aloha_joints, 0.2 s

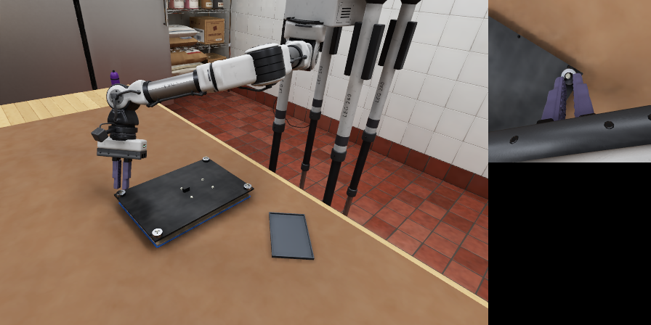R joints -29 97 109 78 104 74 82, 901 -23 57, 30 28 -91, 70 -71 1, 11. Torso joints 609. Base. Camera 1101 641 529, -59 -61 -52, -74 67 6
[-0.501, 1.689, 1.905, 1.360, 1.820, 1.293, 1.425, 0.10, 0.609, 0.000, 0.000, 0.000]

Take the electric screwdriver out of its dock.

[-0.499, 1.721, 1.882, 1.389, 1.794, 1.325, 1.412, 0.47, 0.609, 0.000, 0.000, 0.000]
